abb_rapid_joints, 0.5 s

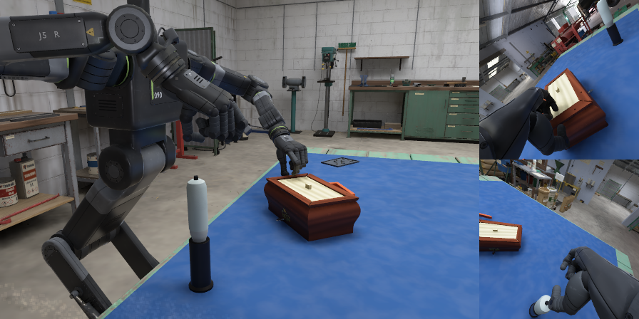R joints 56 94 -48 123 94 -54 26, 384 -335 278, -4 26 -97, 99 17 0, 20, tips 17 23 106, 17 71 108, 7 44 74, -10 40 67, -21 39 60. L joints 61 61 -90 120 29 -23 39, 418 122 93, 23 -23 -95, -63 71 -33, 16, tips 17 -25 107, 17 -69 107, 6 -43 74, -10 -41 65, -21 -39 59. Torso joints 304. Base. Camera 649 -895 401, -35 91 -24, 93 36 -1
T_ROB_R: MoveAbsJ [56.1,93.9,-47.9,123.1,94.0,-54.4,26.1], vmax, fine, tool0;
T_ROB_R: g_MoveTo 19.8;
T_ROB_R: Set_thumb [16.5,22.7,106.4];
T_ROB_R: Set_index [16.7,71.2,107.8];
T_ROB_R: Set_middle [6.5,43.8,74.3];
T_ROB_R: Set_ring [-9.8,39.8,66.5];
T_ROB_R: Set_little [-21.5,38.8,59.7];
T_ROB_L: MoveAbsJ [60.7,61.1,-90.1,119.9,28.8,-22.8,39.4], vmax, fine, tool0;
T_ROB_L: g_MoveTo 16.4;
T_ROB_L: Set_thumb [16.8,-24.9,106.6];
T_ROB_L: Set_index [17.0,-69.0,107.4];
T_ROB_L: Set_middle [6.2,-43.5,73.7];
T_ROB_L: Set_ring [-10.0,-40.8,65.3];
T_ROB_L: Set_little [-21.4,-39.4,59.1];
Set_torso [304.4];
Set_base [0.0,0.0,0.0];

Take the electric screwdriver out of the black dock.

T_ROB_R: g_MoveTo 20.3;
T_ROB_R: Set_thumb [16.4,22.7,106.4];
T_ROB_R: Set_index [16.7,71.6,107.7];
T_ROB_R: Set_middle [6.5,44.0,73.7];
T_ROB_R: Set_little [-21.0,38.9,59.1];
T_ROB_L: MoveAbsJ [69.0,64.8,-93.4,122.2,39.1,-22.5,33.9], vmax, fine, tool0;
T_ROB_L: Set_thumb [16.8,-25.0,106.6];
T_ROB_L: Set_index [16.8,-69.0,107.3];
T_ROB_L: Set_middle [6.2,-43.5,73.9];
T_ROB_L: Set_ring [-10.0,-39.8,65.8];
T_ROB_L: Set_little [-21.3,-39.5,59.2];
Set_base [0.0,-0.1,0.0];
